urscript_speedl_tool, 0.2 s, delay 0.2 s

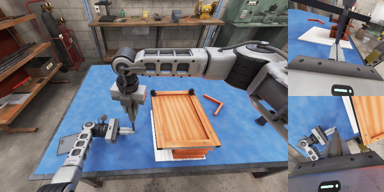R -50 359 278, -1 100 0, 98 1 -21, 29. L -59 532 281, 100 9 0, 0 0 -100, 1. Base. Head 0 45. Camera 1366, 0 71 71, 100 0 0

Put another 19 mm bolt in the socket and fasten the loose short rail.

speedl(in_tool([0.000, 0.000, 0.000, 0.00, 0.00, 0.00]), a=5) # right
rq_move(255) # right
speedl(in_tool([0.000, 0.000, 0.000, 0.00, 0.00, 0.00]), a=5) # left
rq_move(218) # left
set_base([0.000, 0.000, 0.00])
set_head([0.00, 0.00])
